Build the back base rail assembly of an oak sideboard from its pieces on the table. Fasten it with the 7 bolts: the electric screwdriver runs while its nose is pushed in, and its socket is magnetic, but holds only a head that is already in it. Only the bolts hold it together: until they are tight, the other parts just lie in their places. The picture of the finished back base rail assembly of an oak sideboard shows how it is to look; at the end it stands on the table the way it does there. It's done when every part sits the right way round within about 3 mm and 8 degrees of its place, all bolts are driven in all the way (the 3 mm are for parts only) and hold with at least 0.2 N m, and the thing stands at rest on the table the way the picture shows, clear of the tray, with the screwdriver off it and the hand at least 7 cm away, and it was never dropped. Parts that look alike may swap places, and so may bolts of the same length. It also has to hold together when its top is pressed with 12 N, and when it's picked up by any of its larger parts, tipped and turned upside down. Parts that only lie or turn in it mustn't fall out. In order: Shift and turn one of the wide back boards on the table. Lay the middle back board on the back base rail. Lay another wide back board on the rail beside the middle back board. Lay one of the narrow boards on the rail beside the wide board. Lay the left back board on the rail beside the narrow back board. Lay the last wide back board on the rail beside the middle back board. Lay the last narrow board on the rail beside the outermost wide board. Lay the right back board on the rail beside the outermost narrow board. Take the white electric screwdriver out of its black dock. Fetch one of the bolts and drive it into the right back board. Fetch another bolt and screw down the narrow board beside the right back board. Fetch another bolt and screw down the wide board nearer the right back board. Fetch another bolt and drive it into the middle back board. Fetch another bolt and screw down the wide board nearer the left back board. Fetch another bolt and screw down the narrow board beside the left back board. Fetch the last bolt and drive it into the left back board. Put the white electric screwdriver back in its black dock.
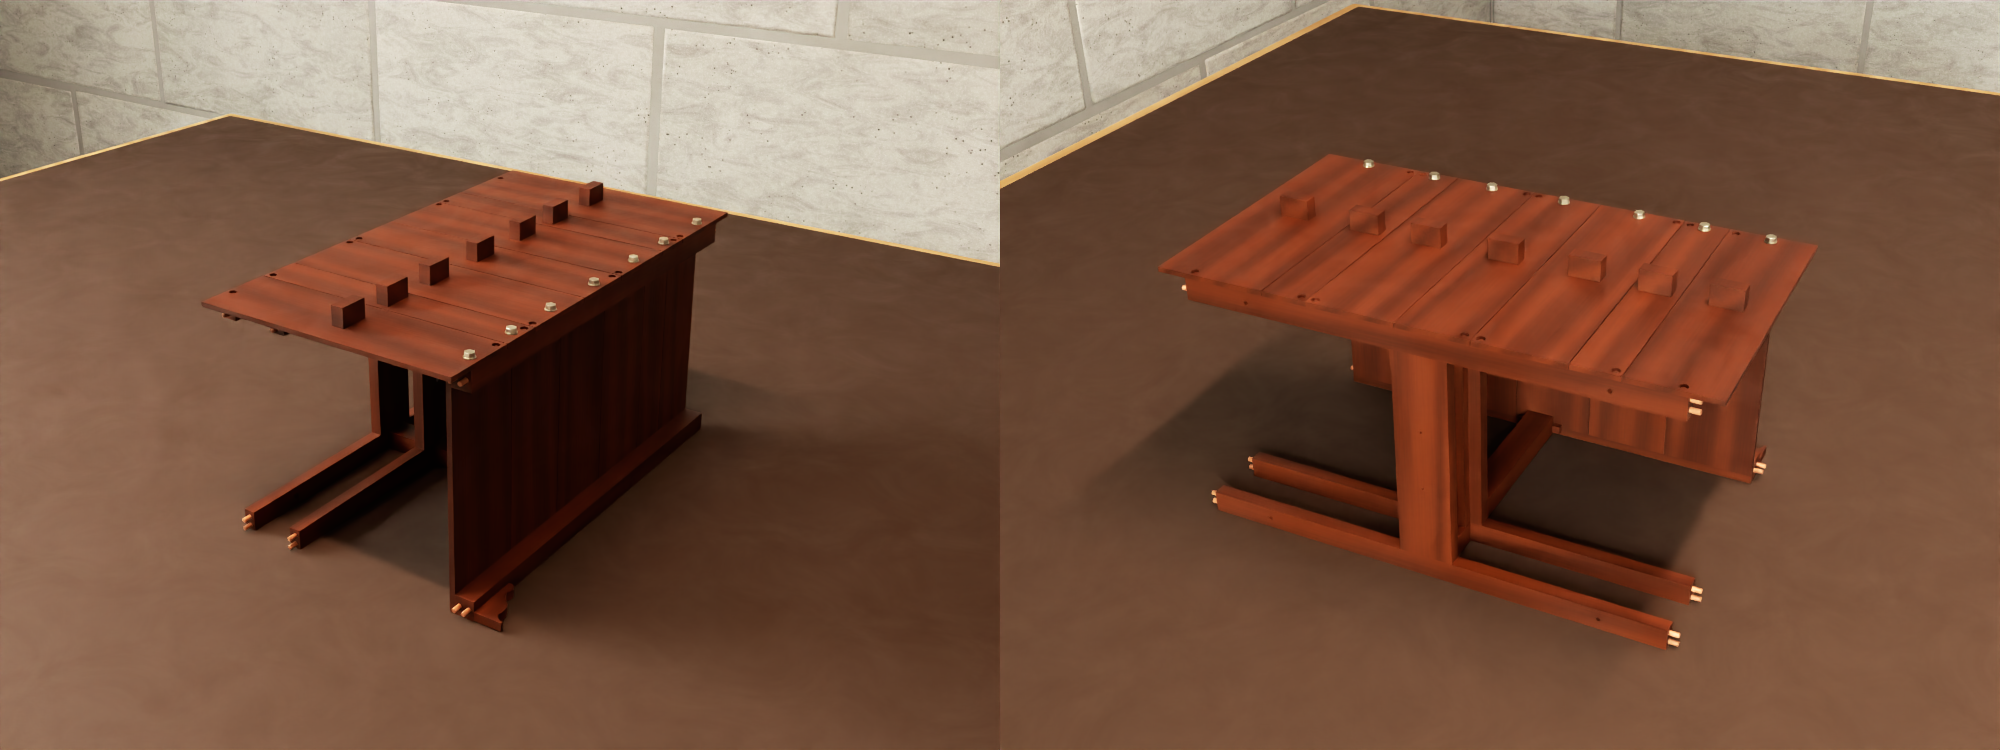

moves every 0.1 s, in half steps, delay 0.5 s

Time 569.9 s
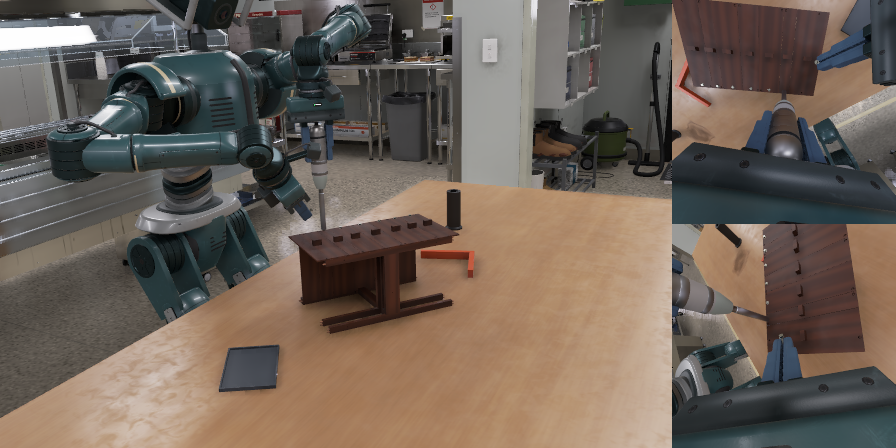C517 R483596576536574557546538420002e389552537 L489573597501600499403501476034e511508670

R502526499 L500508500
R501516497
R501514497 L500510500
R500512500 L500510500
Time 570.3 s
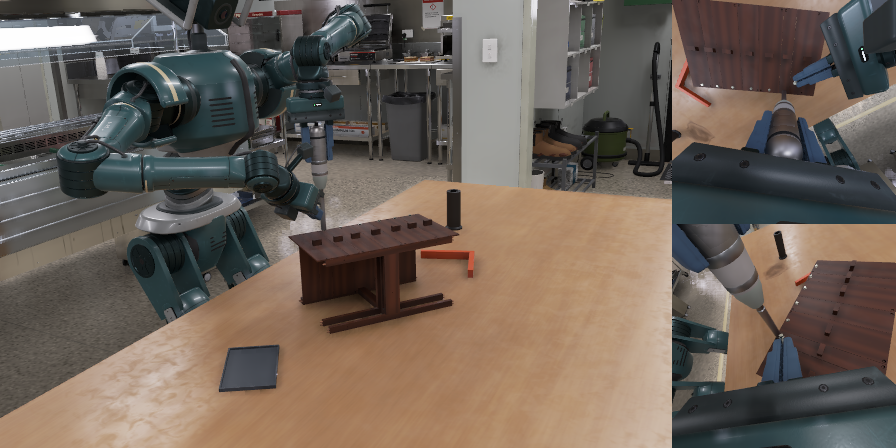C517 R489601588543557570584504446002e392560538 L489573597501600499403501476034e511508670

R500512500
R500510500
R502508499
hold
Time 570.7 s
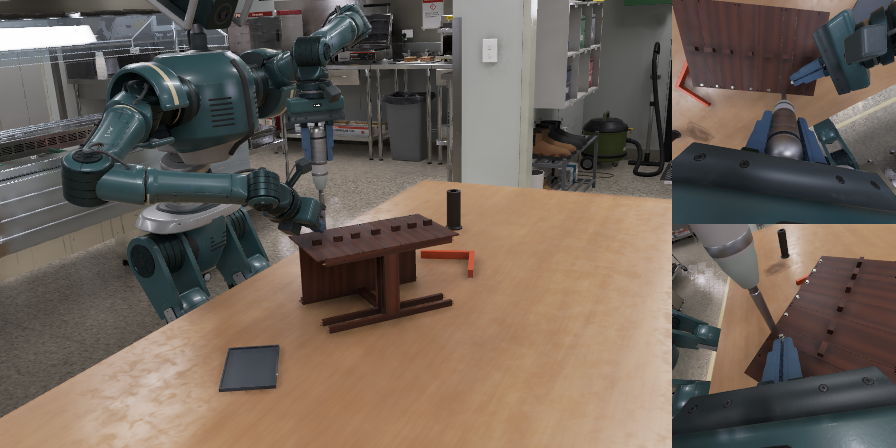C517 R489607589544556571585499448002e392563539 L489573597501600499403501476034e511508670

L500508500
hold
hold
hold
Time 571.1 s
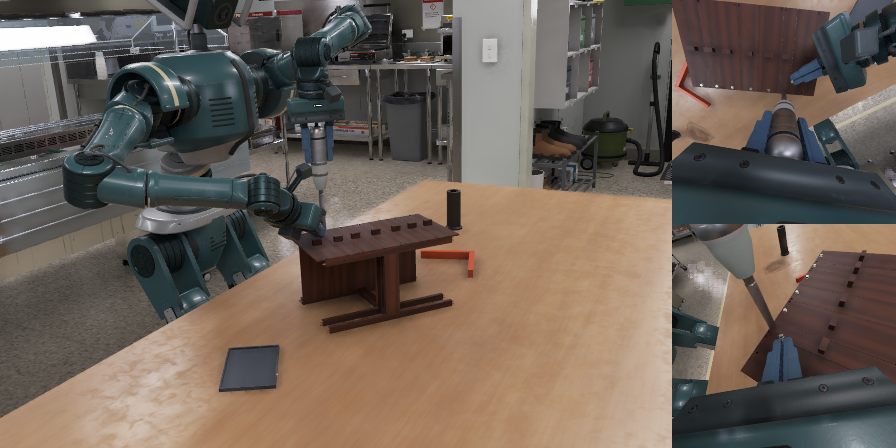C517 R489610589544556571585499448002e392564539 L489573597501600499403501476034e511508670

hold
hold
hold
hold
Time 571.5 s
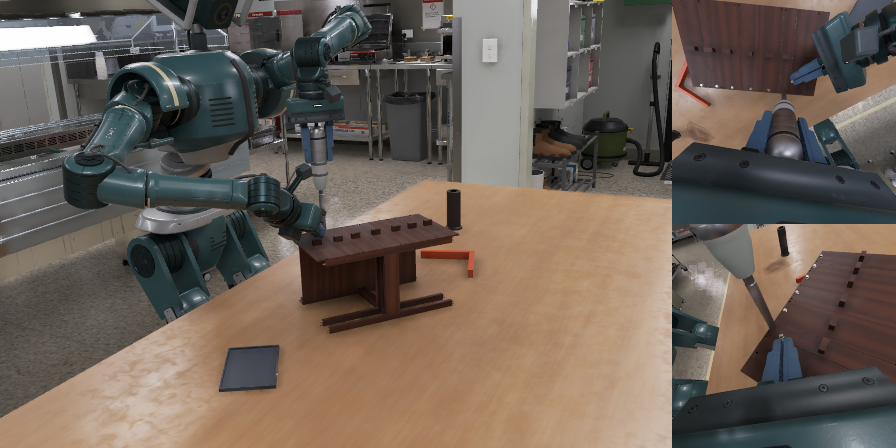C517 R489610589544555571586499448002e392564539 L489574597501600499403501476034e512508670

hold
hold
hold
hold
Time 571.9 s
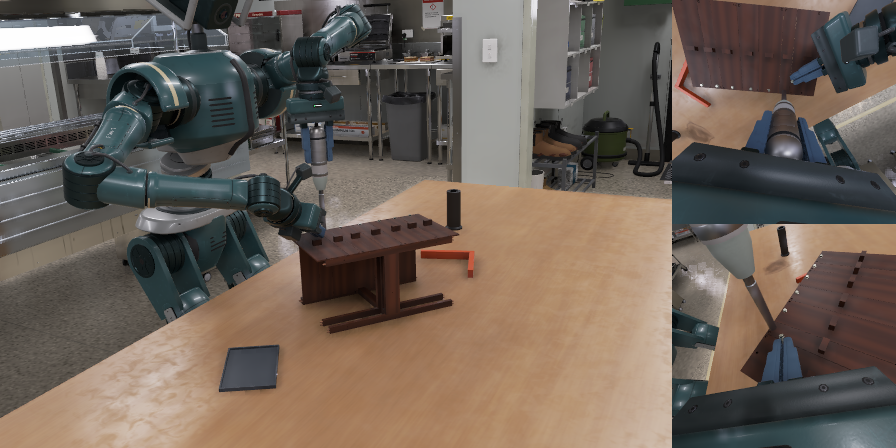C517 R489610589544555571586499448002e392564539 L489574597501600499403501476034e512508670

hold
hold
hold
hold
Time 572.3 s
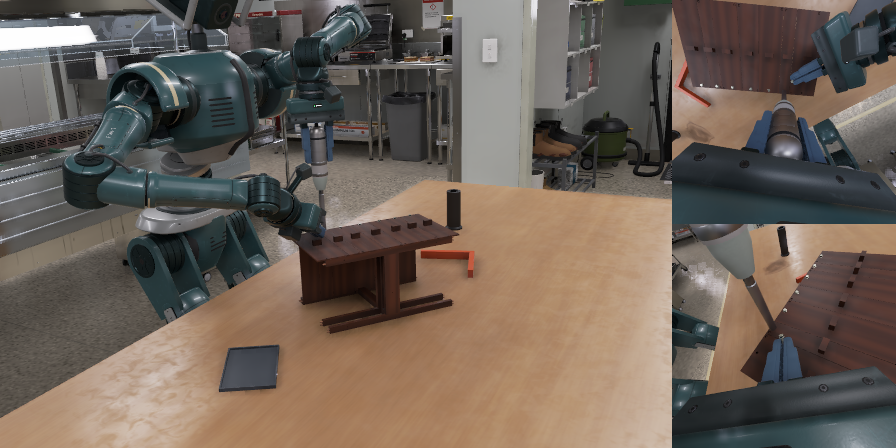C517 R489610589544555571586499448002e392564539 L489574597501600499403501476034e512508670

hold
hold
hold
hold
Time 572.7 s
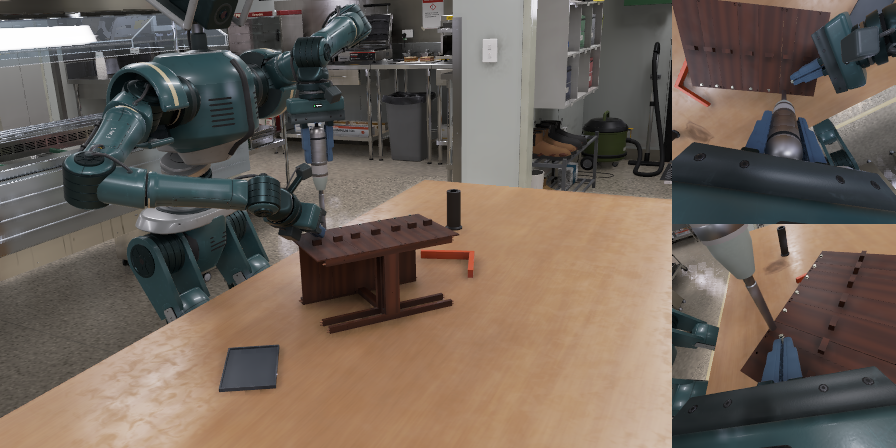C517 R489610589544555571586499448002e392564539 L489574597501600499403501476034e512508670

hold
hold
hold
hold
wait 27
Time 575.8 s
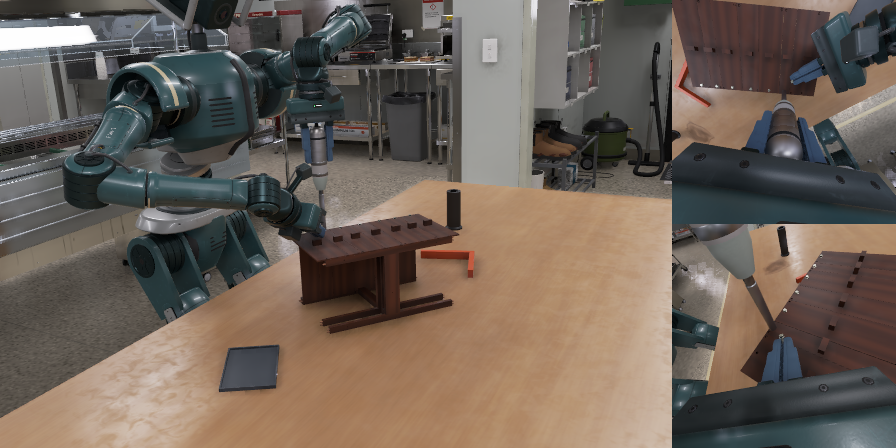C517 R489610589544555571586499448002e392564539 L489574597501600499403501476034e512508670

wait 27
L500504500
L500502500
L500500500
L500498500
L499494498
L499490498e494490502
L499484498
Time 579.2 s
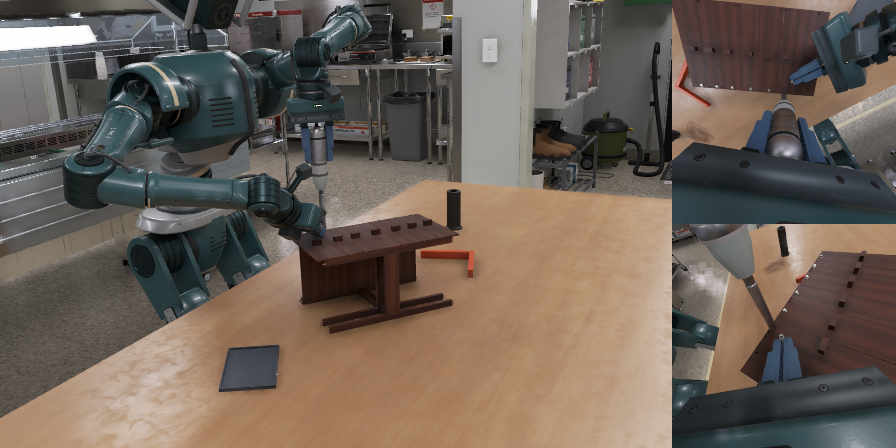C517 R489610589544555571586499448002e392564539 L489573597501600499403501476034e512508670

R500504500 L497480499
R500498500 L500476500
R499488498 L503472501
R500472500 L505454504497500502500
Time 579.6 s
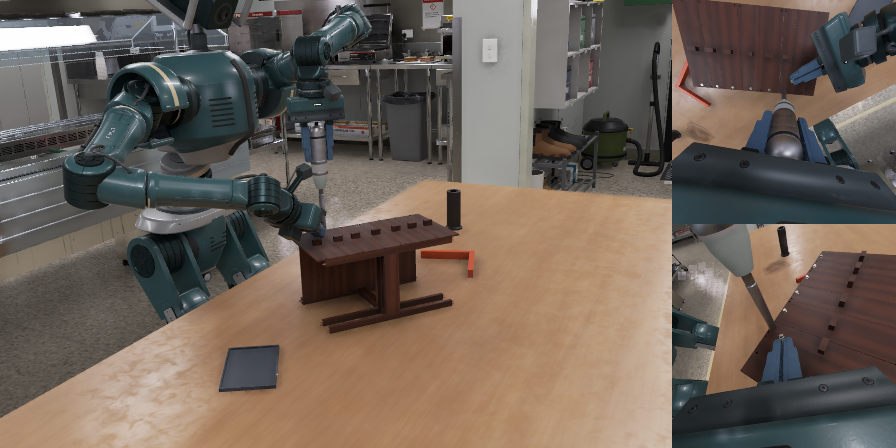C517 R489610589543555571586499448002e392564539 L489573597501600499403501476034e511508670

R500462500e499480496 L507434507493500504500
R500468500 L517432515484500508500
R500480500 L526450521475500517500
R501492502 L536482529465500523500
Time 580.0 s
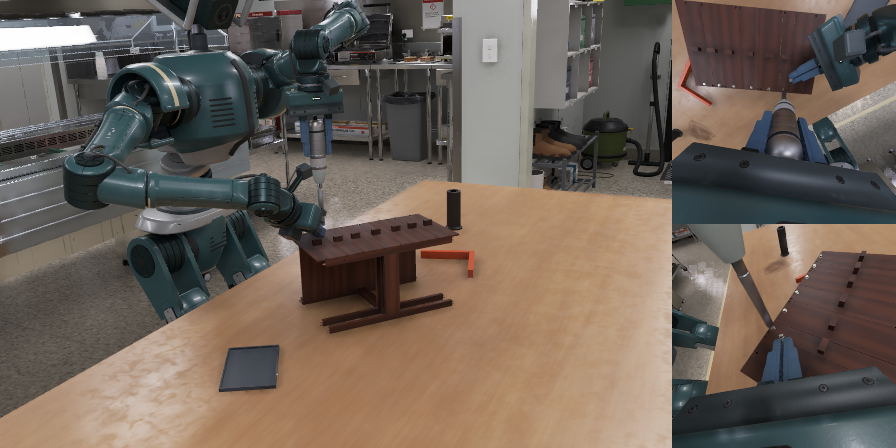C517 R489610589543556571585499448002e392564539 L489569597501600499403501476034e510506670

L541510533462500525500
L529522526470500520500
L514522510482500512500
R497500499 L501518497
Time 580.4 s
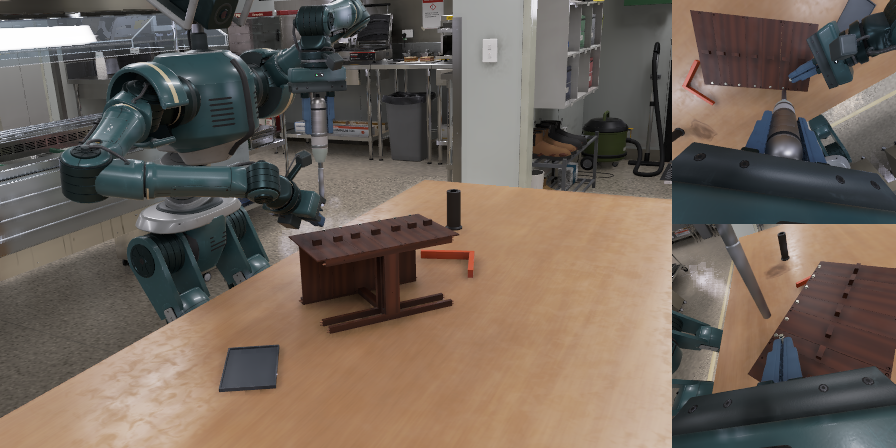C517 R489603589543556571585499448002e392560539 L491557598498600493403496476034e512502676

L496514493498500501500
L495508496
hold
hold
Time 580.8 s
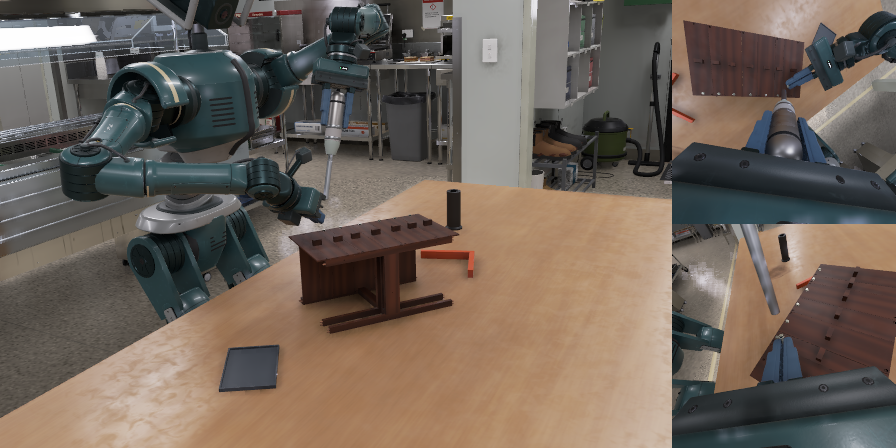C517 R490602589543556571585499448002e392560538 L499557605482593468405475480034e525509697

hold
hold
hold
hold
